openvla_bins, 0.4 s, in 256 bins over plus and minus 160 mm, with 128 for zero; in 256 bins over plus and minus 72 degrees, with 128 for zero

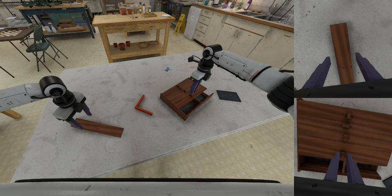R 303 -45 651, 1 64 77, 80 -47 38, 19. L -345 124 543, -7 63 77, 19 -75 63, 72. Base. Head 0 50. Camera 579, 0 -64 -77

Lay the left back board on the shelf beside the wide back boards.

128 128 128 128 128 128 38 124 151 154 128 128 128 144 128 128 128 128 128
